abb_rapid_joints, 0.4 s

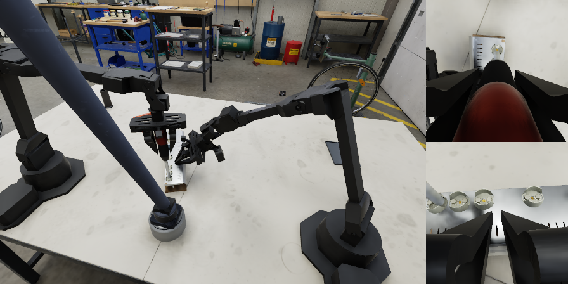R joints 62 27 97 59 39 87, 208 50 52, -27 65 -71, 92 38 0, 8. L joints 79 12 87 1 80 101, 139 58 162, -2 -3 -100, -39 92 -2, 35. Camera -310 -211 571, 77 20 -60, 26 -97 1
T_ROB_R: MoveAbsJ [62.3,27.3,97.4,59.1,39.2,87.2], vmax, fine, tool0;
T_ROB_R: g_MoveTo 8.3;
T_ROB_L: MoveAbsJ [78.5,11.6,87.0,1.3,80.1,101.2], vmax, fine, tool0;
T_ROB_L: g_MoveTo 34.6;

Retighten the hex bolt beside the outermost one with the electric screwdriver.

T_ROB_R: g_MoveTo 8.2;
T_ROB_L: MoveAbsJ [78.5,11.8,87.1,1.4,79.9,101.2], vmax, fine, tool0;
T_ROB_L: g_MoveTo 23.5;
